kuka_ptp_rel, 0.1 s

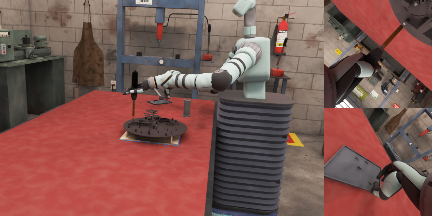R joints 32 6 -12 88 21 -129 122, 527 -232 25, 0 0 -100, 44 -90 0, 4, tips 15 28 91, 15 51 92, 5 37 62. L joints 35 67 -37 99 11 -52 0, 621 439 195, 64 76 -16, -72 65 23, 0, tips 15 -58 96, 17 -62 106, 4 -32 101. Torso joints 242. Base. Camera 215 1853 501, 16 -96 -25, -98 -17 5

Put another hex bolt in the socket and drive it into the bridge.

R: PTP_REL {A1 -0.17, A2 3.54, A3 -3.29, A4 1.46, A5 3.06, A6 2.56, A7 -2.08}
R: GRIP(6.6)
L: PTP_REL {A1 -0.01, A2 0.02, A3 0.02, A4 0.09, A5 0.03, A6 -0.09, A7 0.01}
